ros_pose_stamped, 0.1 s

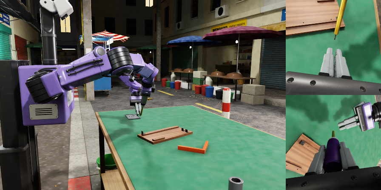R 524 134 985, -1 62 -79, 21 77 60, 32. L 519 280 865, 1 -66 -75, -100 -3 1, 8. Base. Camera 268 -1093 1203, 20 97 -15, 98 -20 0
right_pose: {position: {x: 0.5239, y: 0.1342, z: 0.9854}, orientation: {x: -0.097, y: -0.940, z: -0.325, w: 0.038}}
right_gripper: {position: 0.0316}
left_pose: {position: {x: 0.5194, y: 0.2802, z: 0.8654}, orientation: {x: 0.672, y: -0.651, z: 0.247, w: 0.251}}
left_gripper: {position: 0.0075}
base: {forward: 0.0000, left: 0.0000, turn_left: 0.000}

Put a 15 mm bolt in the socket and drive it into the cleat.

right_pose: {position: {x: 0.5295, y: 0.1279, z: 0.9895}, orientation: {x: -0.025, y: -0.972, z: -0.232, w: 0.011}}
right_gripper: {position: 0.0216}
left_pose: {position: {x: 0.5148, y: 0.3375, z: 0.8611}, orientation: {x: 0.728, y: -0.618, z: 0.194, w: 0.225}}
left_gripper: {position: 0.0088}
